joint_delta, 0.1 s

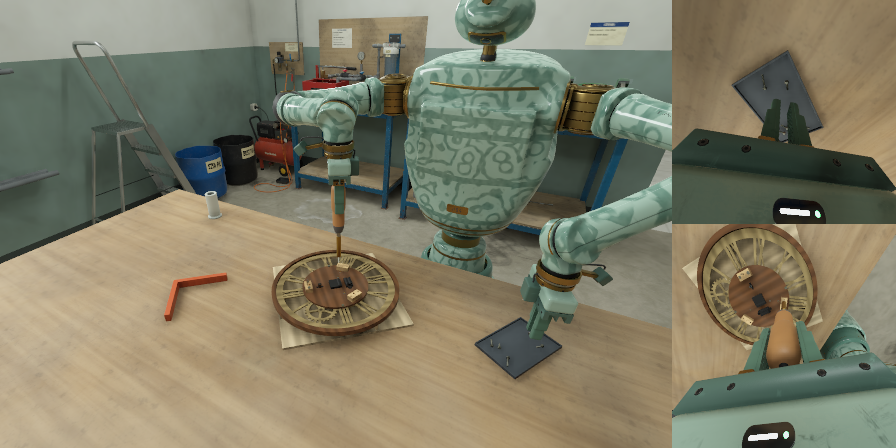R joints 94 49 -80 113 130 -120 -18, 456 -215 217, 0 0 -100, -84 -54 0, 34. L joints 102 46 -123 106 -116 68 151, 462 239 49, 2 -2 -100, 95 31 1, 12. Torso joints 289. Base. Camera 1099 160 578, -75 -45 -49, -51 86 -1

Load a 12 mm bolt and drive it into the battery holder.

R508502500504509496505490 L487500515498482525518500 T497 B500500500
